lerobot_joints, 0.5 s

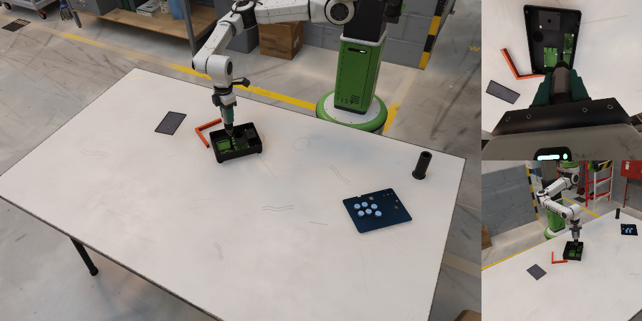R joints 82 83 -94 90 -98 86 -141, 741 -285 961, 1 -1 -100, 51 86 0, 33. Torso joints 462. Base. Camera 1652 381 1897, -57 -39 -73, -49 87 -9
{"j1.pos": 81.9, "j2.pos": 82.7, "j3.pos": -94.0, "j4.pos": 89.8, "j5.pos": -97.8, "j6.pos": 85.7, "j7.pos": -140.6, "grip.pos": 35, "t1.pos": 462.5, "forward.pos": 0.0, "left.pos": 0.0, "turn_left.pos": 0.0}

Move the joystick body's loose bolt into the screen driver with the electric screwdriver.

{"j1.pos": 81.9, "j2.pos": 82.6, "j3.pos": -94.0, "j4.pos": 89.6, "j5.pos": -97.6, "j6.pos": 85.7, "j7.pos": -140.8, "grip.pos": 0, "t1.pos": 462.2, "forward.pos": 0.0, "left.pos": 0.0, "turn_left.pos": 0.0}
